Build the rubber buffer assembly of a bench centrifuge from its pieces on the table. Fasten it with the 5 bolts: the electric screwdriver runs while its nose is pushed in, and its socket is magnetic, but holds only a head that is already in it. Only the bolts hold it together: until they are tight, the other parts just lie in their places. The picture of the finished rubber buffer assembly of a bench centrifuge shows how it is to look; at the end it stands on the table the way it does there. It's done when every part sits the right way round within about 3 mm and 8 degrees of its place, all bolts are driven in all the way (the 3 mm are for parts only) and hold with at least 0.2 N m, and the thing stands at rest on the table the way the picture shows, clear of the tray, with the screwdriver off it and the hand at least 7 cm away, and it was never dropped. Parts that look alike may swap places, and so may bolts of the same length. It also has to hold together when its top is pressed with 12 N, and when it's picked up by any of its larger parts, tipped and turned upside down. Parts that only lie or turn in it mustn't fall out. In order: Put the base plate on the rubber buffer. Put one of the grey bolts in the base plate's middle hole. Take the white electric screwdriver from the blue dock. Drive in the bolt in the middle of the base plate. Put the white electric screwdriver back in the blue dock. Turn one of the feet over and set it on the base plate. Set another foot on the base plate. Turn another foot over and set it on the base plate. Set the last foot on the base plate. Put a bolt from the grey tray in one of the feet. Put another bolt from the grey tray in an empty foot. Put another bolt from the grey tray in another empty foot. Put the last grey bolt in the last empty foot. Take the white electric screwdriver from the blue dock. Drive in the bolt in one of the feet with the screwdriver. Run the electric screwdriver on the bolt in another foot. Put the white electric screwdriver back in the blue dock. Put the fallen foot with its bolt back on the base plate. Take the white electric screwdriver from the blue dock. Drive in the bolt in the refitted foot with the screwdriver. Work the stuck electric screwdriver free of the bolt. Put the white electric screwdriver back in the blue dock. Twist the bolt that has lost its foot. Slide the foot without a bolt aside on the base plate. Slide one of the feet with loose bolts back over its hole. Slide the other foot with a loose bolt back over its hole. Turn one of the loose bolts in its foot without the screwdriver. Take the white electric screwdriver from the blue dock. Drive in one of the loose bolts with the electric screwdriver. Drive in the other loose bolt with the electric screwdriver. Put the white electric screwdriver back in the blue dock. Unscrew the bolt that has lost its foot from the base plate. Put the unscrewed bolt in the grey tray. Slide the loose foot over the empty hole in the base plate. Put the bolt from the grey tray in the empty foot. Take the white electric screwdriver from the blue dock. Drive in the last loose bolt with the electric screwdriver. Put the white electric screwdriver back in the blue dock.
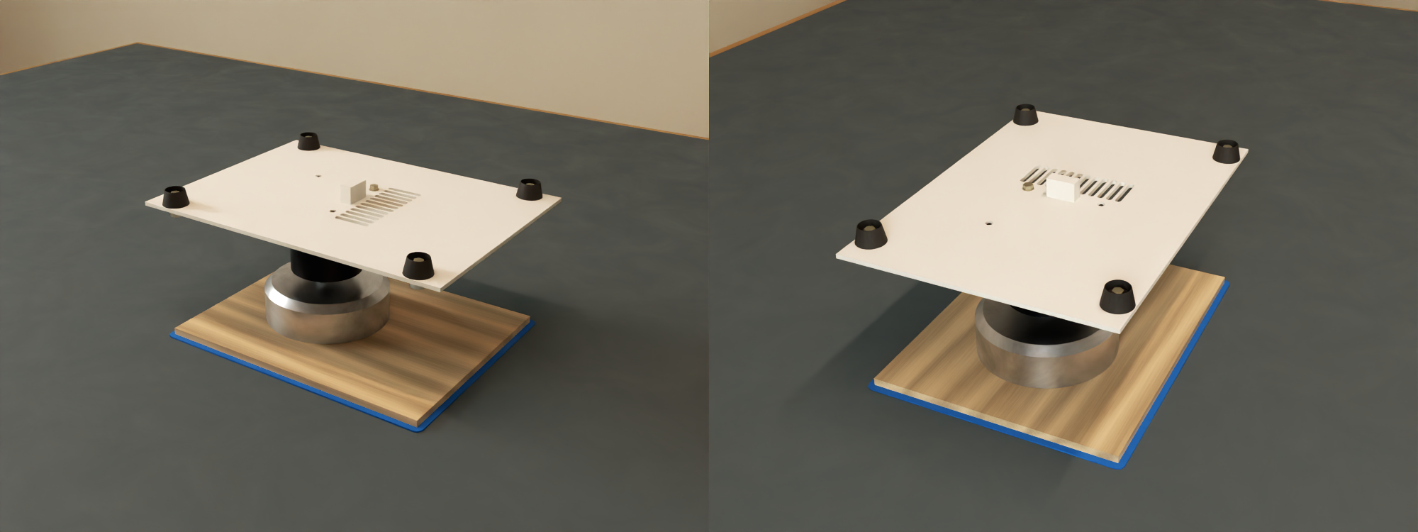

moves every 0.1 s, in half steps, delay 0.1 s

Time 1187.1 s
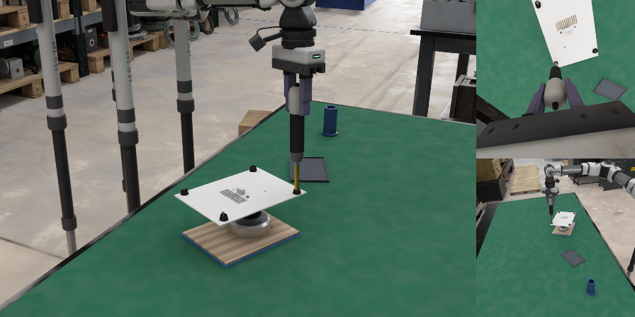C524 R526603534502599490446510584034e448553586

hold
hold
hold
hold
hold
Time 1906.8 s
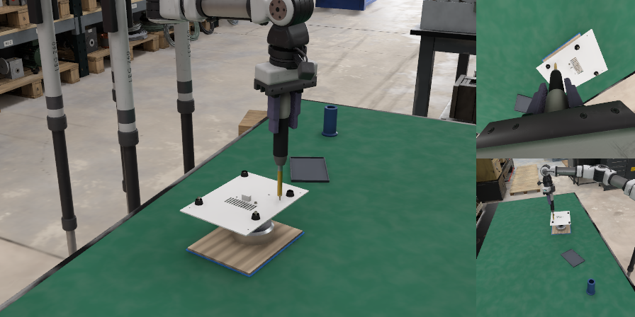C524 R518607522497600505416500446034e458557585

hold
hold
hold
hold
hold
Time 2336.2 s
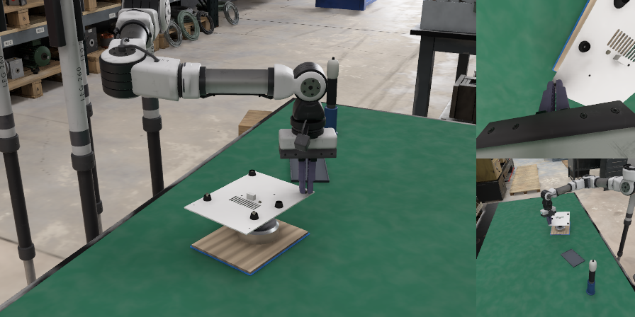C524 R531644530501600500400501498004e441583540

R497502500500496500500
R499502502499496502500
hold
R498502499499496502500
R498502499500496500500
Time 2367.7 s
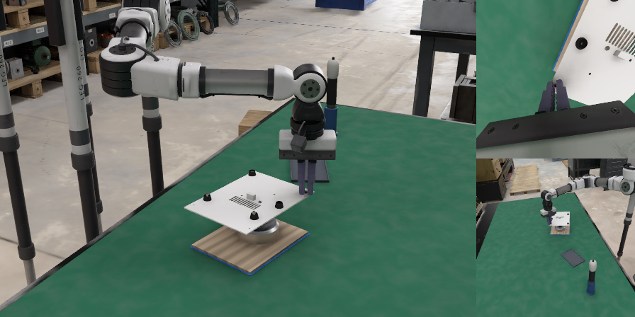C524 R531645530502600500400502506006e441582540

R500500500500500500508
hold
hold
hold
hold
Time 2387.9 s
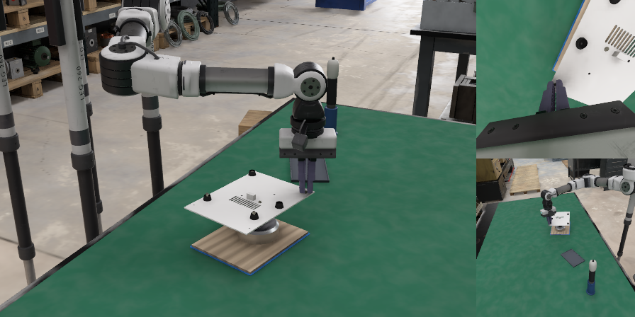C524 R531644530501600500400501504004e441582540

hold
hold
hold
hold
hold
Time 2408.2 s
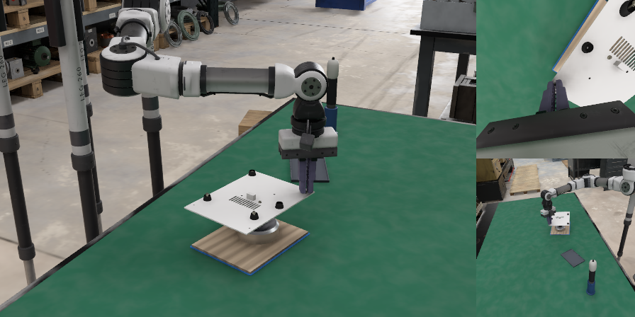C524 R531644530501600500401501488004e441582540

hold
R500500500500498500500
hold
R500500500500498500500
hold
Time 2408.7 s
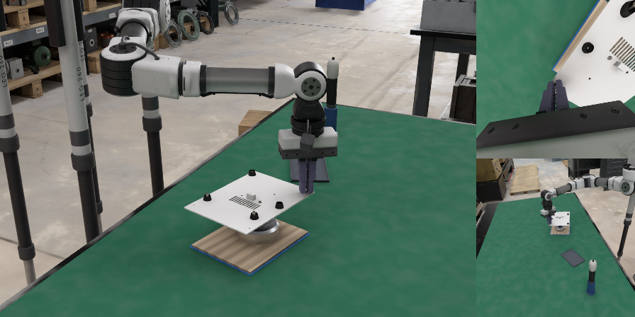C524 R531644530501600500401501488004e441582540

R500498500500498500500
hold
R501498498500498500500
hold
R500500500
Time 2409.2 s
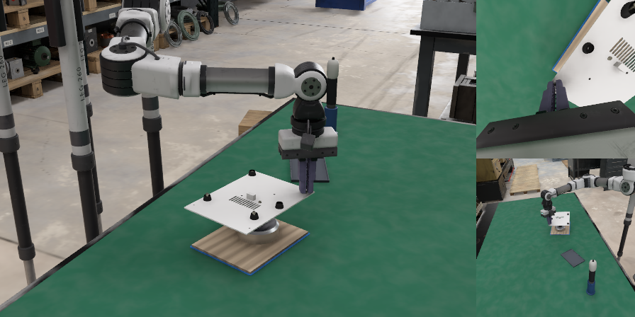C524 R531644530501600500401501487004e441582540

R500500500500498500500
hold
hold
R500500500500498500500
hold
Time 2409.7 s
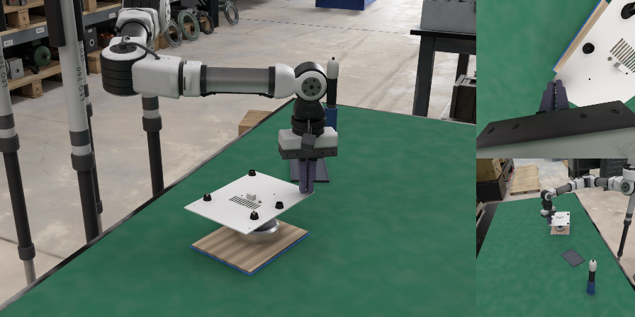C524 R531644530501600500401501486004e441582540

R498500499
R498502499498498499500
hold
R500502500500498500500
R500502500500498500500
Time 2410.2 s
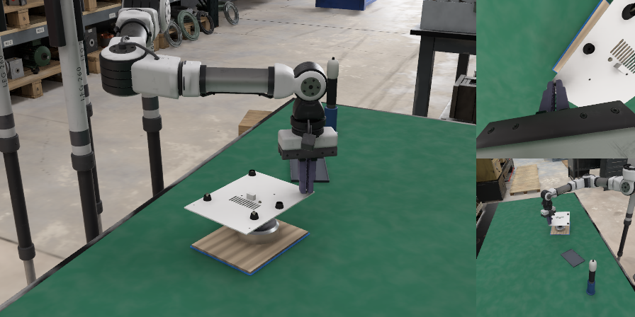C524 R531644530502600500401501485004e441582540

hold
R499502502500498500500
hold
R499502502500498500500
hold
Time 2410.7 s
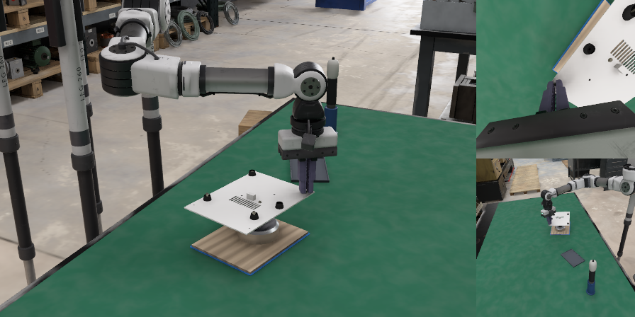C524 R531644530502600500401502484004e441582540

R499502502500498500500
hold
hold
R500502500500498500500
hold
hold
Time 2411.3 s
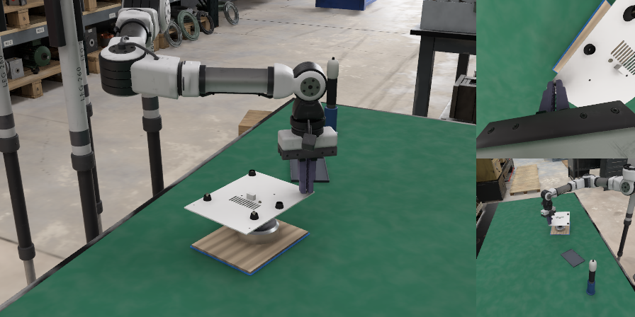C524 R531644530502600500401502483004e441582540

R500500500500498500500
hold
hold
R500500500500498500500
hold
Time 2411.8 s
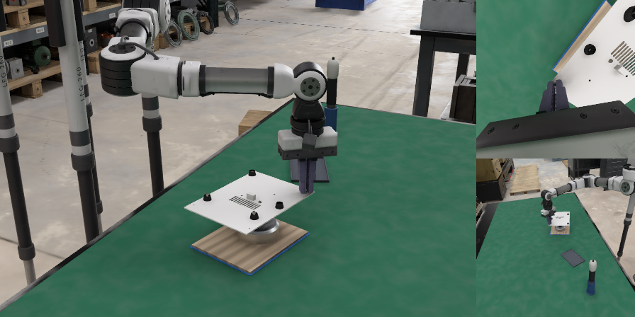C524 R531644530502600500402502482004e441582540

hold
R500500500500498500500
hold
hold
R501500498500498500500
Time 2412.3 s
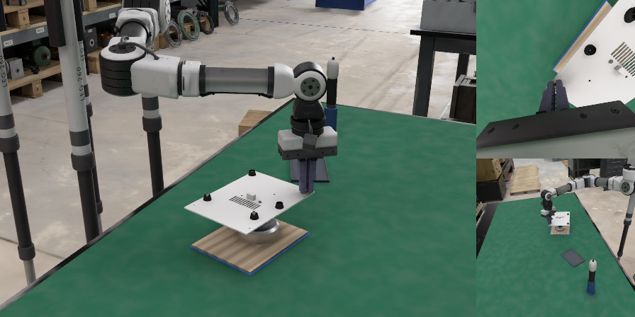C524 R531644530502600500402502482004e441582540

hold
R501500498500498500500
hold
R501500498500498500500
hold
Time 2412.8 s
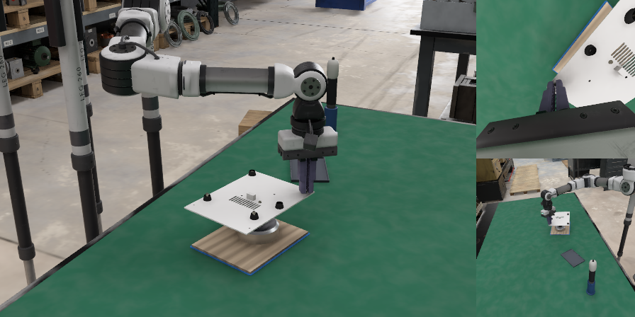C524 R531644530501600500402501480004e441582540

hold
hold
R500500500500498500500
hold
hold
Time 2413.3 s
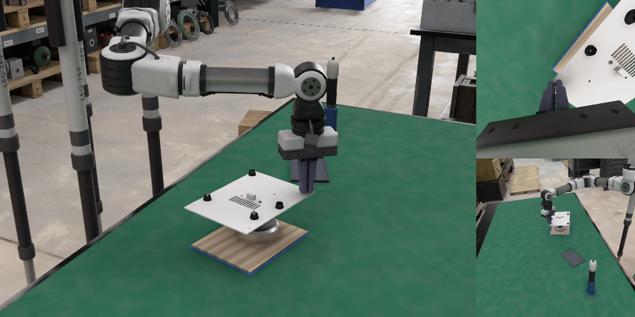C524 R531644530501600500402501480004e441581540

hold
R501500498500498500500
hold
R500502497
hold
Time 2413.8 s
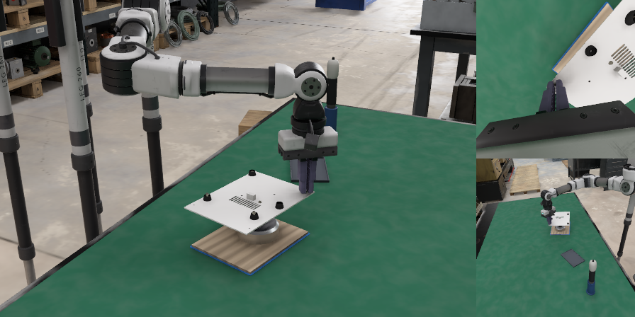C524 R531644530501600500402501479004e441581540

R498502499500498500500
hold
R500502497500498500500
R501502498
R501502498500498500500
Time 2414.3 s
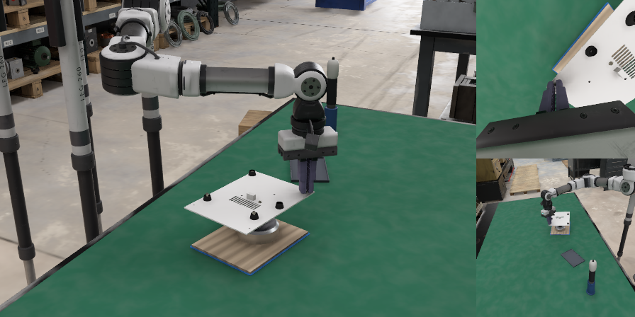C524 R531644530501600500402501478004e441581540

R500500500
hold
R498502499
R498502499500498500500
hold
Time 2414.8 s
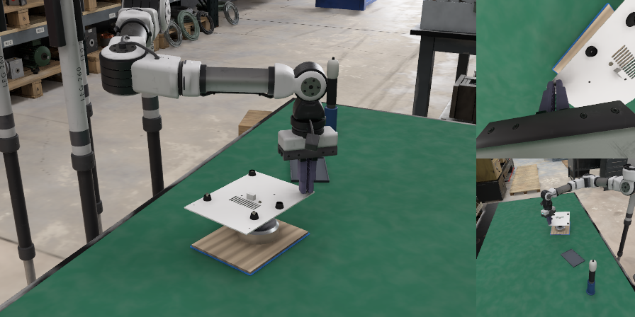C524 R531644530501600500403501477004e441581540

hold
hold
hold
hold
hold
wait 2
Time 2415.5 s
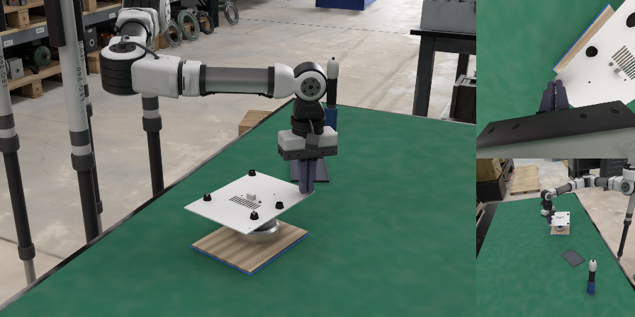C524 R531644530501600500403501477004e441581540

hold
R500502500500498500500
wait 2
R498500499
hold
R497500500500498500500
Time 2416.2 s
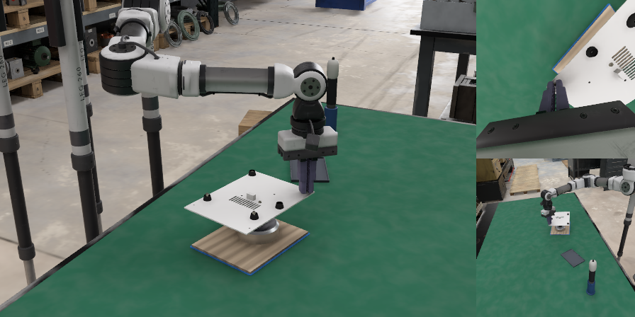C524 R531644530502600500403502476004e441581540

hold
hold
R498500499499498502500
hold
hold
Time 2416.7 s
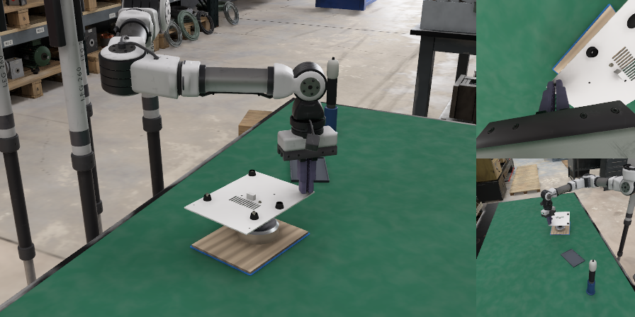C524 R531644530502600500403501475004e441581540

R500500500500498500500
hold
hold
hold
R500500500500498500500
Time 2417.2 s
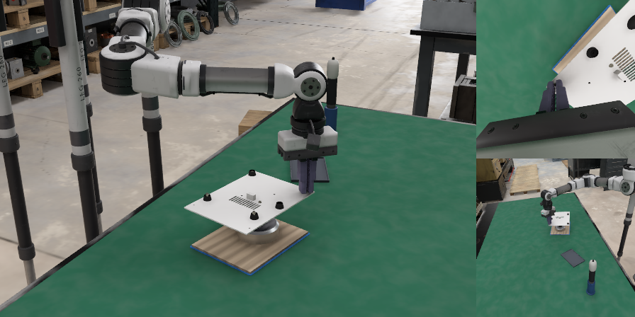C524 R531644530501600500403501474004e441581540

hold
R498500499
hold
R498500499500498500500
hold
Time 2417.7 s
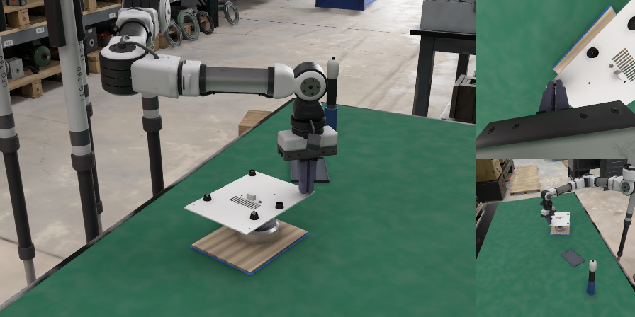C524 R531644530502600500404502474004e441581540

hold
hold
R498500499500498500500
hold
hold
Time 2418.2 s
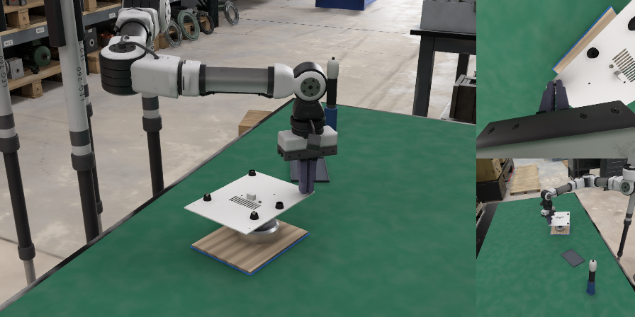C524 R531644530502600500404502473004e441581540

R500502500499498502500
hold
R498502499
hold
R498500499500498500500
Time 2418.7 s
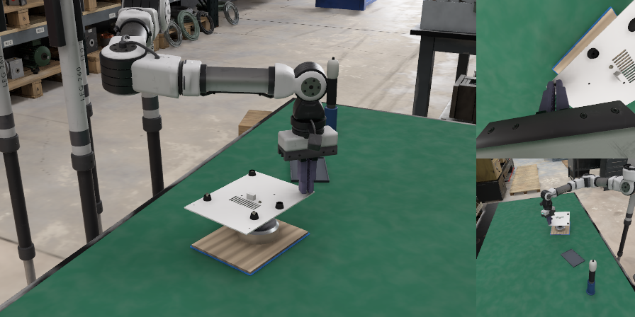C524 R531644530501600500404501472004e441581539

hold
hold
hold
R498500499500498500500
hold
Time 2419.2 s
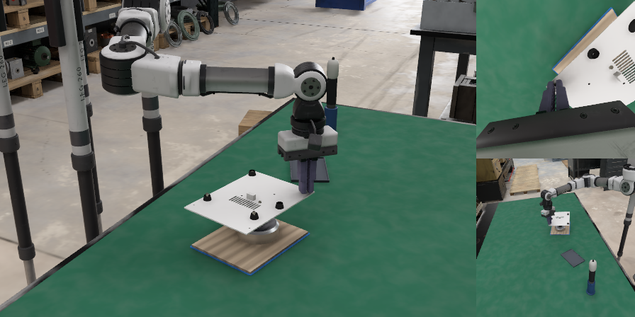C524 R531644530501600500404501471004e441581539

R500502500
hold
R500500500
R500500500500498500500
hold
hold
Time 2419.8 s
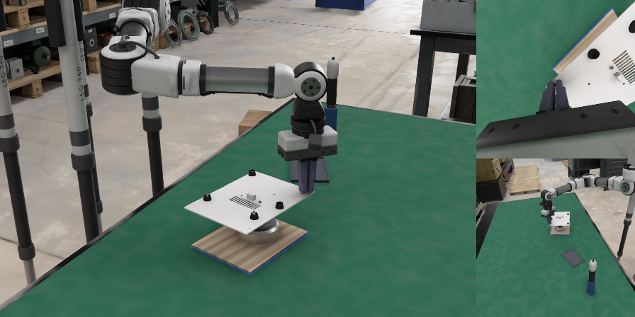C524 R531644530501600500405501470004e441581539

R500500500500498500500
hold
R500502500
hold
R503502500500498500500
